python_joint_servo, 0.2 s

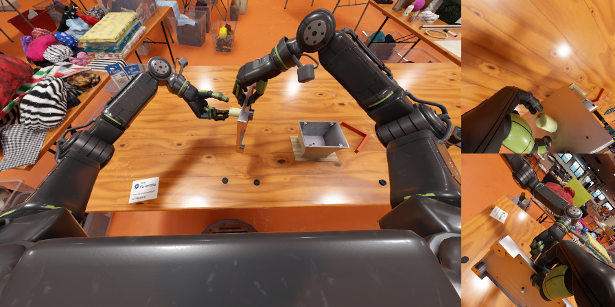R joints 74 36 -56 100 95 -76 -25, 471 -60 284, 8 8 -99, 11 99 9, 0, tips 17 44 122, 19 58 125, 4 56 124, -12 55 121, -27 54 108. L joints 61 27 -52 75 107 -83 114, 511 7 233, -26 -97 0, 1 -1 100, 46, tips 15 -18 124, 24 -77 125, 6 -80 125, -10 -40 66, -21 -39 59. Torso joints 410. Base. Head -1 58. Camera 93 -2 604, 52 -1 -85, -2 -100 0
right.servo_j([1.290, 0.635, -0.974, 1.754, 1.654, -1.328, -0.438])
right.gripper.move(0.000)
right.move_thumb(0.017, 0.044, 0.122)
right.move_index(0.019, 0.058, 0.125)
right.move_middle(0.004, 0.056, 0.124)
right.move_ring(-0.012, 0.055, 0.121)
right.move_little(-0.027, 0.054, 0.108)
left.servo_j([1.068, 0.476, -0.909, 1.312, 1.873, -1.449, 1.987])
left.gripper.move(0.046)
left.move_thumb(0.015, -0.018, 0.124)
left.move_index(0.024, -0.077, 0.125)
left.move_middle(0.006, -0.080, 0.125)
left.move_ring(-0.010, -0.040, 0.066)
left.move_little(-0.021, -0.039, 0.059)
torso.move(0.410)
base.move(0.000, 0.000, 0.000)
head.move(-0.024, 1.019)

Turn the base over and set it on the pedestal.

right.servo_j([1.294, 0.635, -0.973, 1.755, 1.655, -1.330, -0.436])
right.move_thumb(0.018, 0.066, 0.110)
right.move_index(0.020, 0.039, 0.117)
right.move_middle(0.005, 0.050, 0.121)
right.move_ring(-0.012, 0.054, 0.120)
right.move_little(-0.028, 0.054, 0.108)
left.servo_j([1.065, 0.509, -0.891, 1.285, 1.890, -1.486, 1.941])
left.gripper.move(0.045)
left.move_thumb(0.016, -0.018, 0.124)
left.move_index(0.023, -0.076, 0.125)
left.move_middle(0.006, -0.077, 0.125)
left.move_ring(-0.010, -0.040, 0.065)
